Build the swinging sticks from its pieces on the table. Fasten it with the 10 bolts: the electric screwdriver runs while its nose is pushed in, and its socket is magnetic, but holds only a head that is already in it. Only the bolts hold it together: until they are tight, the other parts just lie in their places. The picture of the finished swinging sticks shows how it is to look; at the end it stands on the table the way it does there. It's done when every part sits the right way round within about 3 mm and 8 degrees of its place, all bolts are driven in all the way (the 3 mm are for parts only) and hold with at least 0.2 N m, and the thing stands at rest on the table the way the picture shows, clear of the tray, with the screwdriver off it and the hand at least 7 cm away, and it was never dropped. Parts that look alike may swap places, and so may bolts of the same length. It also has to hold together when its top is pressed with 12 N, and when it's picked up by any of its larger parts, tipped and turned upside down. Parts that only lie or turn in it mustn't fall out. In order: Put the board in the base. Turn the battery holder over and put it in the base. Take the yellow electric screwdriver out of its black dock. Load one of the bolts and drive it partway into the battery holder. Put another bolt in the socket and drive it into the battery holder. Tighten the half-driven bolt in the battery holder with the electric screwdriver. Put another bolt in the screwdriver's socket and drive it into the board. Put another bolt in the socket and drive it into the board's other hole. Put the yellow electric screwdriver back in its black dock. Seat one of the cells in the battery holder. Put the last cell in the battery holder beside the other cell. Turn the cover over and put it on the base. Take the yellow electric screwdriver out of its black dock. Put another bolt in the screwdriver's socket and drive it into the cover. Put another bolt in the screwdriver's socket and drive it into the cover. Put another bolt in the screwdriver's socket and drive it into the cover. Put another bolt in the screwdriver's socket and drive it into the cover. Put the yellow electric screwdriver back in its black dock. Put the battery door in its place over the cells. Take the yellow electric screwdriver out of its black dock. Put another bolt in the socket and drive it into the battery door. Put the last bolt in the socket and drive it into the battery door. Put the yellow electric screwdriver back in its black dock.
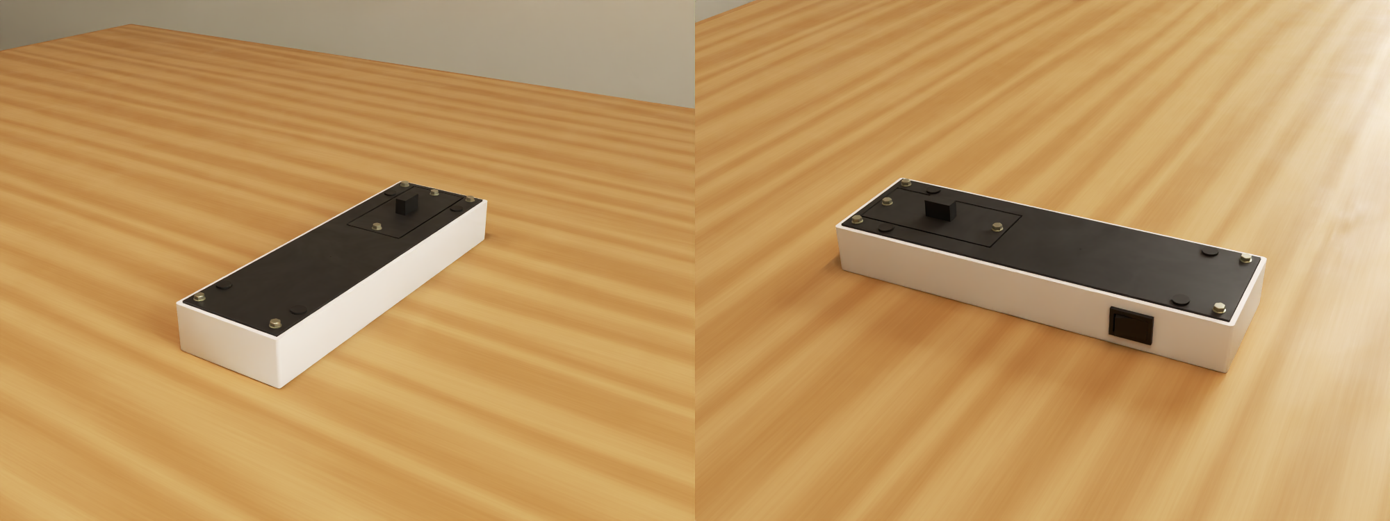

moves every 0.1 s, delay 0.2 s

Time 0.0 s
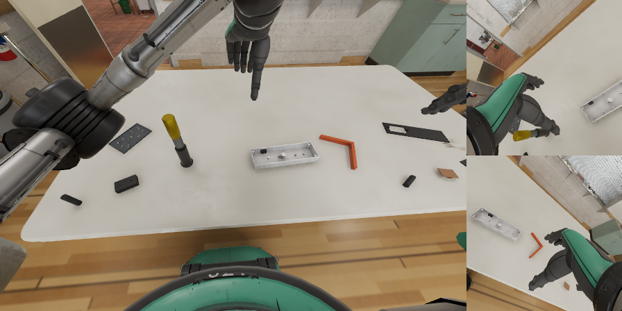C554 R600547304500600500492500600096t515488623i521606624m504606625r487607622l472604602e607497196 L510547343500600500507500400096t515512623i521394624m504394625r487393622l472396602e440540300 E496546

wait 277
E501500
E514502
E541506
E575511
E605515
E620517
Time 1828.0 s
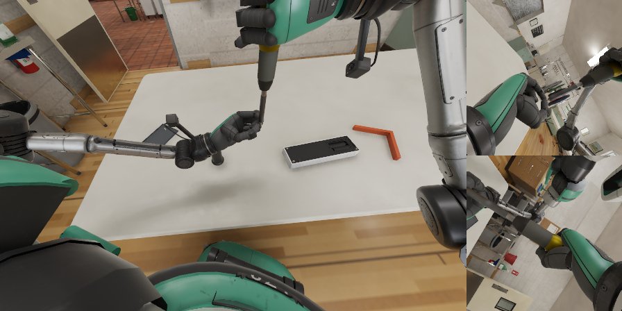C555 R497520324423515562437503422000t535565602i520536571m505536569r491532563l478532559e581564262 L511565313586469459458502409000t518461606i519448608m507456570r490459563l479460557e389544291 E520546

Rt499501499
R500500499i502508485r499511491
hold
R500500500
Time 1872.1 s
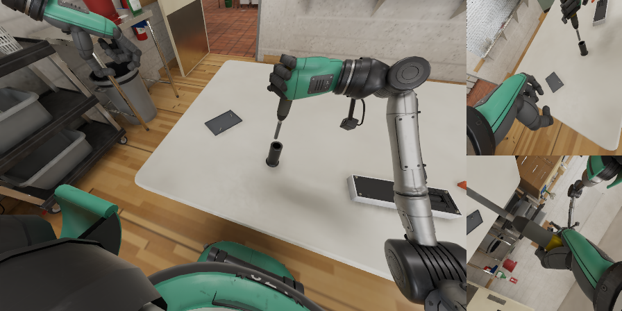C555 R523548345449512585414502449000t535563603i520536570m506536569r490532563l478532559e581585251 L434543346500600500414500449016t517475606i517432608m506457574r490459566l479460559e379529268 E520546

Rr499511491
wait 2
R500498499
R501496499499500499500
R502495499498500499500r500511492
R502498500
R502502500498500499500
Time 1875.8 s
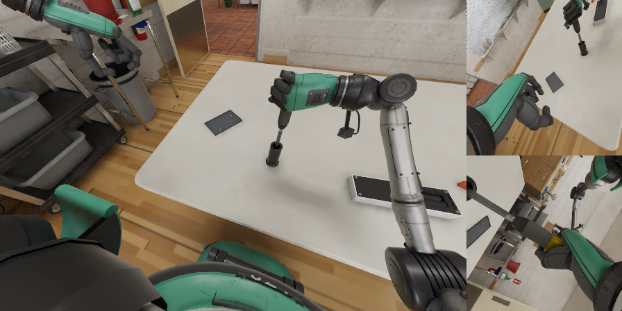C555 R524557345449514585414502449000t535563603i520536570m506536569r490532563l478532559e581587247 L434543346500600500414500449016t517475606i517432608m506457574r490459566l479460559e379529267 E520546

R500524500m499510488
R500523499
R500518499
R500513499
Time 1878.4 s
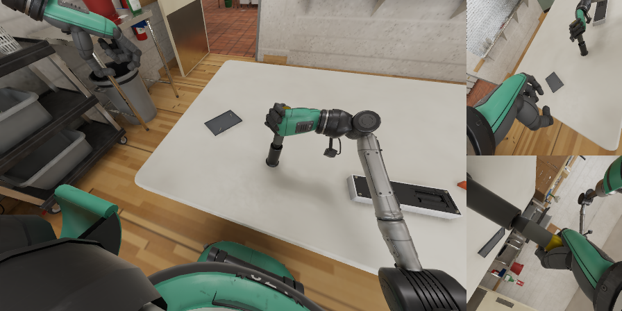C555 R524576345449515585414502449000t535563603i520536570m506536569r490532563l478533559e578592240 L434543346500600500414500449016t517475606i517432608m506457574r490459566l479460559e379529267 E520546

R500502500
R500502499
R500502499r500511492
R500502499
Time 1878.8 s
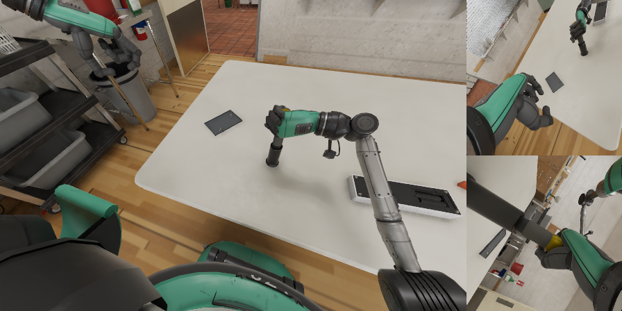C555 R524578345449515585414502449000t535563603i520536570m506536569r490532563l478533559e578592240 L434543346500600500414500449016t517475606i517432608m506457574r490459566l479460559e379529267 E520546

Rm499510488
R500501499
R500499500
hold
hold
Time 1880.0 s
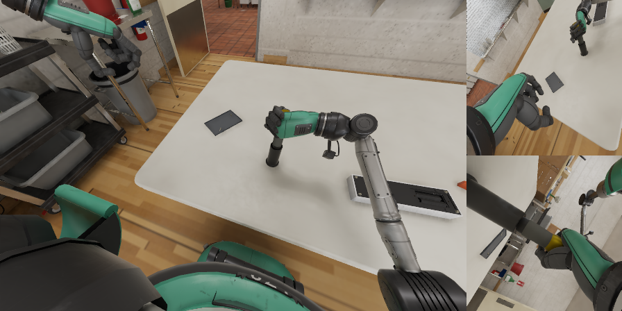C555 R524579345449515585414502448000t535563603i520536570m505536569r491532563l478533559e578592240 L434543346500600500414500449016t517475606i517432608m506457574r490459566l479460559e379529267 E520546

Rt495458523i502526550m499525544r498511535l501501517
Rt489441517i503556551m499552552r497542555l498520542
R500500501t485449507i501565528m499561539r498572547l493555544
Rt487465498i499540504m500541513r498563521l494565524
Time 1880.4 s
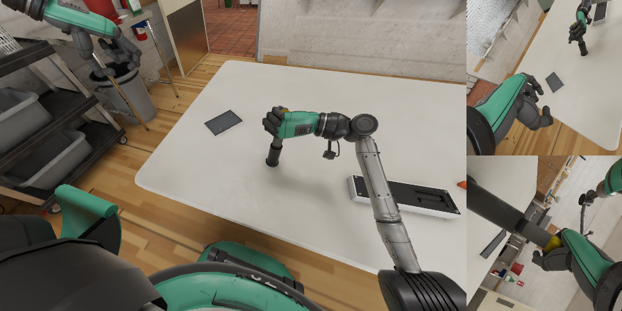C555 R524579345449515585414502448000t535545618i520538598m505538588r490532575l476532565e578593239 L434543346500600500414500449016t517475606i517432608m506457574r490459566l479460559e379529268 E520546

Rt490482496i498516497m500523500l497546502
Ri499507498m500512499r500512498l501521494
Rl501510495
Rr500502500
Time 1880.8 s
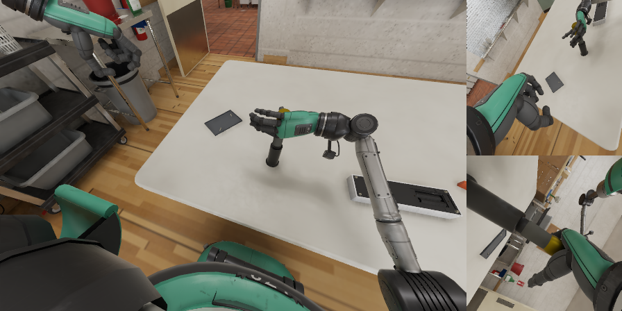C555 R524579345449515585414502448093t518492624i521601626m504598626r487602622l470595607e578592240 L434543346500600500414500449016t517475606i517432608m506457574r490459566l479460559e379529268 E520546

hold
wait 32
R501500499
R503499495
R506498489
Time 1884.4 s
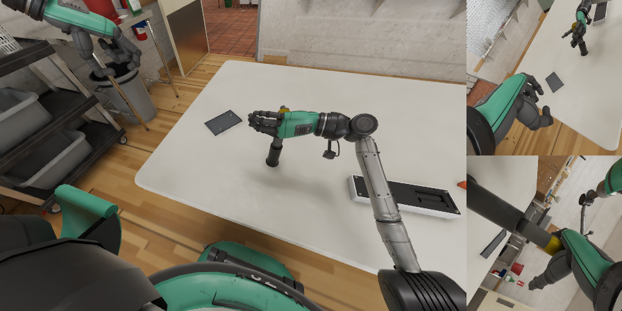C555 R524579345449515585414502449096t515488623i521605624m504606626r487607622l472603603e578592240 L434543346500600500414500449016t517475606i517432608m506457574r490459566l479460559e379529268 E520546

R511496481
R515495474
R519494468
R521493465
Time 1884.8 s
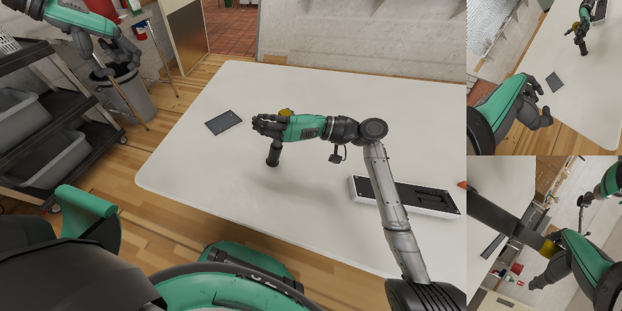C555 R527578339449515585414502449096t515488623i521605624m504606626r487607622l472603603e580593236 L434543346500600500414500449016t517475606i517432608m506457574r490459566l479460559e379529267 E520546

R522493463
R521494465
R518495468
R515495474
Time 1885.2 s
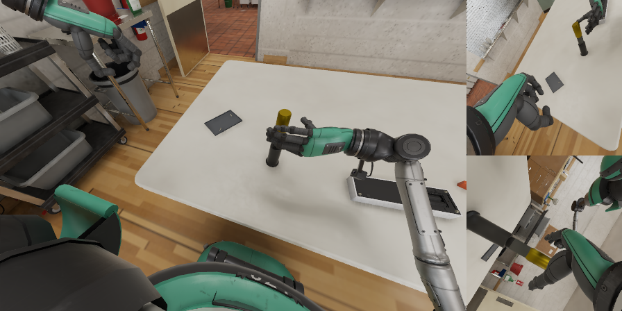C555 R536575325450515585414502449096t515488623i521605624m504606626r487607622l472603603e585594223 L434543346500600500414500449016t517475606i517432608m506457574r490459566l479460559e379529268 E520546

R510496482
R506498490
hold
R501499499
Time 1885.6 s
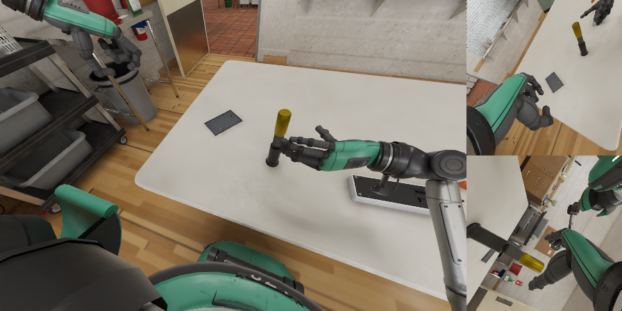C555 R541573316449515585414502449096t515488623i521605624m504606626r487607622l472603603e589594213 L434543346500600500414500449016t517475606i517432608m506457574r490459566l479460559e379529268 E520546

hold
hold
R500500500
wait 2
Ri499501500m500487500r500494501l500501500
Ri497501499m500459488r500467498l502483506
Ri496500499m501443465r502439474l505452500
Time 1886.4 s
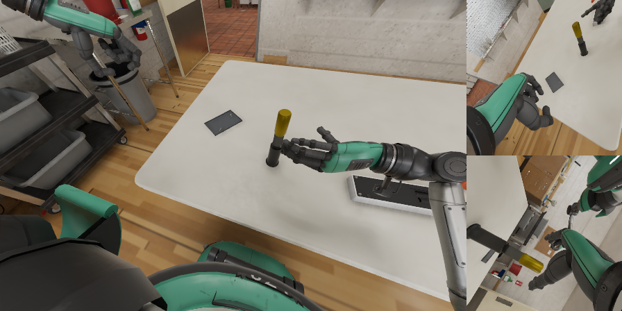C555 R542573315449515585414502448096t515488623i521605624m504606626r487606622l472603603e589594212 L434543346500600500414500449016t517475606i517432608m506457574r490459566l479460559e379529268 E520546

Ri496501499m502457455r502445453l507438474
Rm502479465r504470452l506456453
Rl503484460
Rm500498493r500499491l501500483
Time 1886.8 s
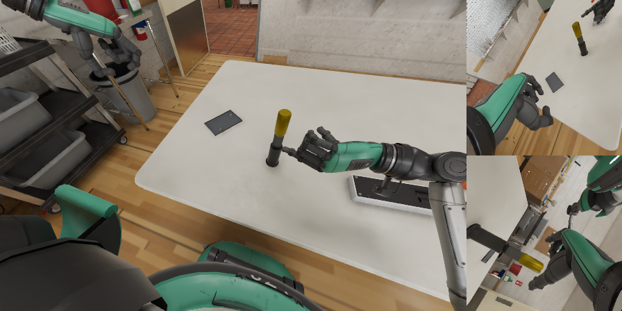C555 R542573315449515585414502448071t515488623i516602625m506547587r490542587l477544591e589594212 L434543346500600500414500449016t517475606i517432608m506457574r490459566l479460559e379529268 E520546

Rm500500496r500500498l501500496
Rm500500497r500500498l501500498
hold
Rr500500498
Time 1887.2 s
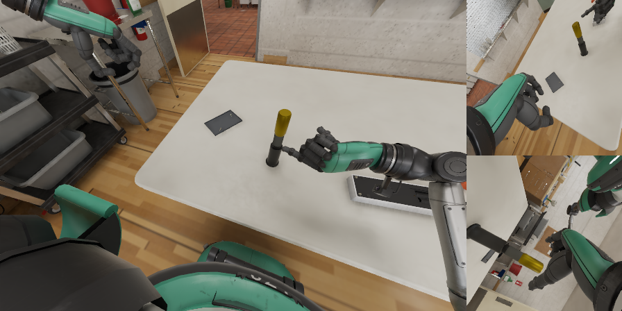C555 R542573315449515585414502448070t515488623i516602625m506543576r490540570l479538563e589594212 L434543346500600500414500449016t517475606i517432608m506457574r490459566l479460559e379529268 E520546

Rr500500498l500500499
R502500499499501501500
R505501498498503502500t500503501i500501500l500501499
R509502497496506503500r500501499
R514503497493508505500t499505501i499499500
R518504496491511506500t500507502i500497501
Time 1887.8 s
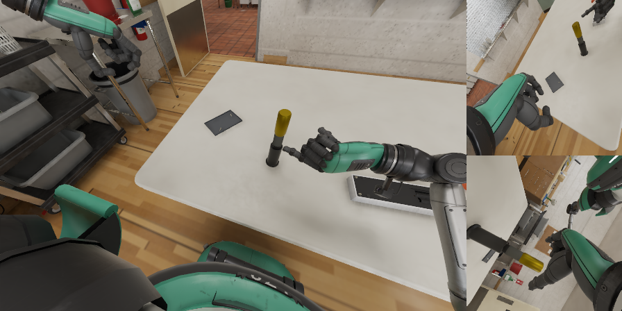C555 R543573315451516586413500450069t515489623i516601625m506543574r490540567l479539560e589594211 L434543346500600500414500449016t517475606i517432608m506457574r490459566l479460559e379529268 E520546

R521505495490513507500t500513502i500490502m500500498r500500498l500500498
R522505495489514507500t500522502i500479503m500500497r500500497
R522505495489514507500t501528500i501472502m500500497r500500497l501500497
R522505495489514507500t501528498i501473500m500500497r500500497
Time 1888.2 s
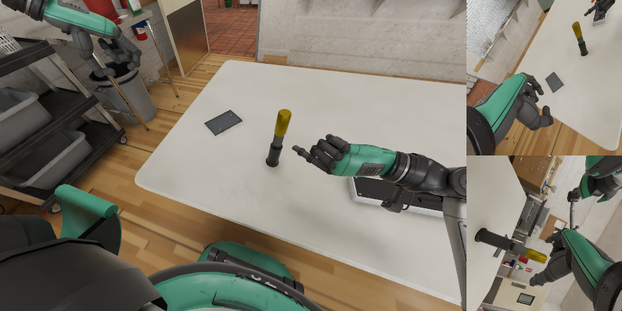C555 R550575314462522590408488463059t515497625i515598626m506543574r490540566l479539559e588594204 L434543346500600500414500449016t517475606i517432608m506457574r490459566l479460559e379529268 E520546

R522506495489514508500t501522496i502479496m500500497r500500497l501501498
R522505496489514508500t499502499i499497497m500500502r500500502l500500502
R522505496489514507500t499499500i499500498m500500502r500501503l500499503
R522505496489514507500t499492501i498508500
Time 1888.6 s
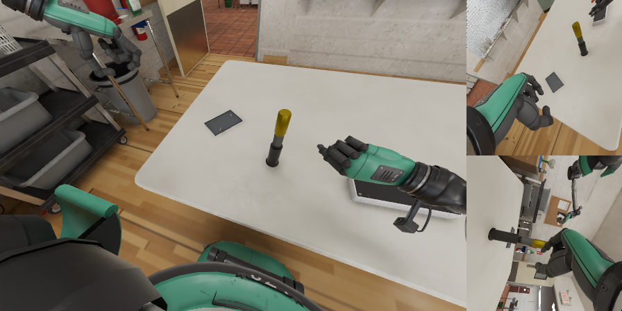C555 R559578312476534591405475485010t516530624i516565627m506543570r490540562l479540556e587593196 L434543346500600500414500449016t517475606i517432608m506457574r490459566l479460559e379529268 E520546

R522505496489514507500t499496500i499503500m500500502r500500502
R523505496489515507500t500492500i500508500l500500501
R523505496489515507500t500499500i500501500m500500502
R523505496489514507500t500495500i500505500
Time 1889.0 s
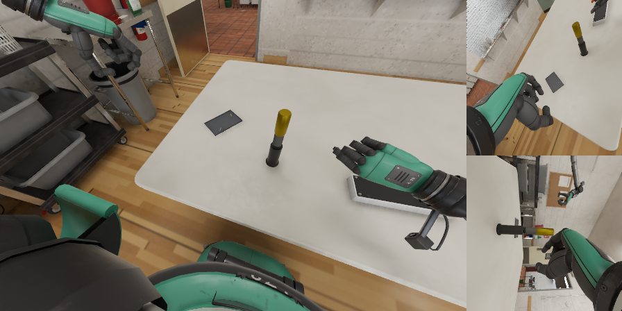C555 R567580311488545589406465505014t515526624i515568625m506543572r490541565l479539559e587591190 L434543346500600500414500449016t517475606i517432608m506457574r490459566l479460559e379529268 E520546

R523505496489514507500t500499500i500501500
R523505497489514507500t500495500i500504500
R523505497489514507500t500501500i500499500
R523504498489514507500t500501500
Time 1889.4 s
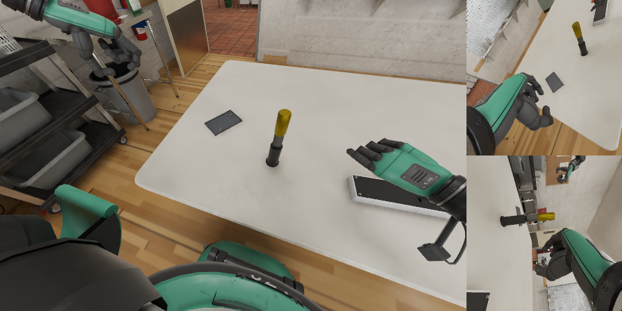C555 R579583309501559580415459532023t515521624i515573625m506543574r490540566l479539560e588589186 L434543346500600500414500449016t517475606i517432608m506457574r490459566l479460559e379529268 E520546

R523505497489514507500t500503500i500499500
R523505497489514507500i500499500
R524505497489514507500t501511498i501490498m500500498r500500498l500500498
R523505497489514507500t502521495i502480495m500500497r500500497l501500497
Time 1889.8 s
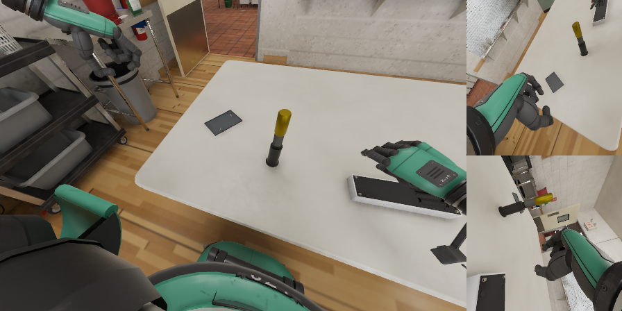C555 R588586307509572569428457554022t515521624i515573625m506543574r490540566l479539560e590588185 L434543346500600500414500449016t517475606i517432608m506457574r490459566l479460559e379529268 E520546

R523505497489515507500t503531489i504470489m500500497
R523506497489515507500t503529488i504473489m500500497r500500497l501501497
R524505497489514507500t501517493i502485494m500500497r500500497
R524505497489514507500t498485505i497514505m500500502r500500502l500500502
